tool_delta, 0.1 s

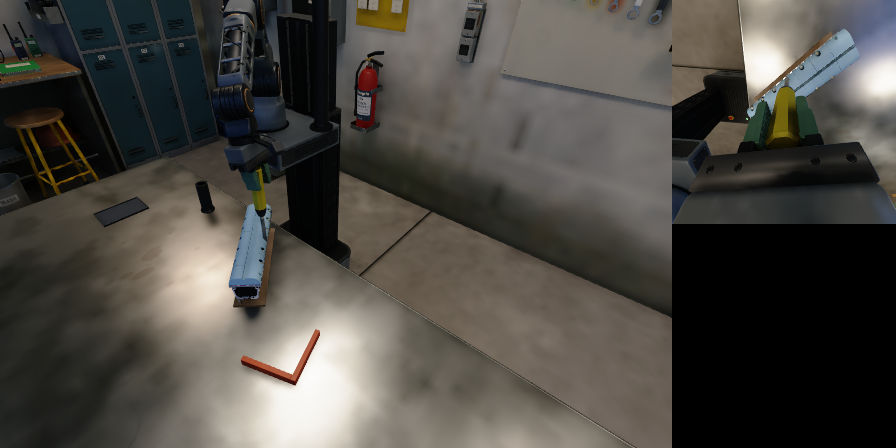R -180 437 716, 18 98 -10, -45 -1 -89, 30. Base. Camera 1476, 1 62 79, 100 -2 0

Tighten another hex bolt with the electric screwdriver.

R499500506500500500485 B500500500
